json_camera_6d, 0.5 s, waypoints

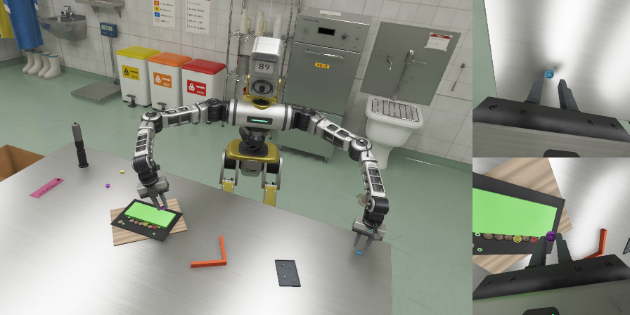R -299 195 1301, 24 83 51, 96 -28 0, 19. L 497 350 1288, -10 84 54, -92 -29 28, 29. Base. Camera 986, 9 -84 -53
{"right": {"position": [-0.299, 0.195, 1.301], "rotation": [-0.142, -0.486, 0.862, 0.961, -0.277, 0.003], "gripper": 0.019}, "left": {"position": [0.497, 0.350, 1.288], "rotation": [-0.390, 0.465, -0.795, -0.915, -0.290, 0.279], "gripper": 0.029}, "base": [0.000, 0.000, 0.000]}

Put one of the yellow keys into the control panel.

{"right": {"position": [-0.402, 0.230, 1.318], "rotation": [0.279, -0.500, 0.820, 0.958, 0.196, -0.207], "gripper": 0.009}, "left": {"position": [0.499, 0.355, 1.290], "rotation": [-0.366, 0.478, -0.798, -0.927, -0.263, 0.268], "gripper": 0.029}, "base": [0.000, 0.000, 0.000]}
